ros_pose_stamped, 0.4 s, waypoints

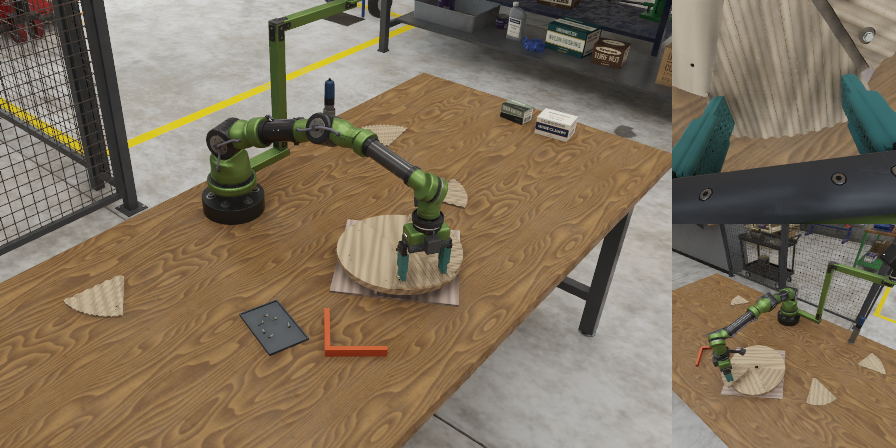R 598 39 75, 0 1 -100, 54 84 1, 88. Camera 1272 -1065 1079, -53 63 -57, 76 65 2
pose: {position: {x: 0.5981, y: 0.0390, z: 0.0753}, orientation: {x: -0.280, y: -0.960, z: -0.004, w: 0.002}}
gripper: {position: 0.0883}

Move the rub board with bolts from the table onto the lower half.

pose: {position: {x: 0.5950, y: 0.0407, z: 0.0753}, orientation: {x: -0.280, y: -0.960, z: -0.004, w: 0.002}}
gripper: {position: 0.0940}
